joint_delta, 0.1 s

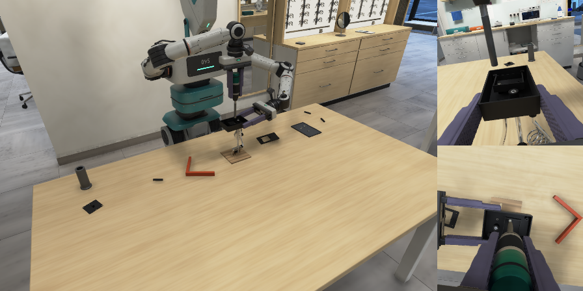R joints 113 15 -85 85 -68 103 79, 426 -25 336, 0 -1 -100, -9 -100 1, 34. L joints 60 52 -82 100 -23 45 -97, 414 15 184, -8 -98 -17, -100 9 0, 75. Torso joints 334. Base. Camera 1342 -708 784, -71 46 -53, 56 83 -3

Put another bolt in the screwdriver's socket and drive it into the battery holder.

R501500501497500501497466 L498498499498499498499490 B500500500
